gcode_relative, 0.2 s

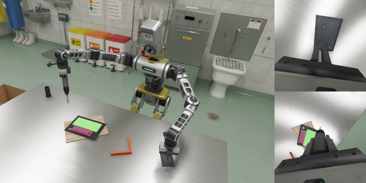R 552 -435 297, 0 0 -100, -72 -69 0, 38. L 571 368 36, 1 1 -100, -41 91 1, 10. Base. Camera 1355 479 986, -77 -35 -53, -46 89 9

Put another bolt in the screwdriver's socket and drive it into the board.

T1 G91 G1 X0.0 Y0.0 Z0.0 A0.0 B0.0 C0.0 S27.7
T2 G91 G1 X0.4 Y0.3 Z-4.9 A0.0 B0.0 C0.0 S9.8
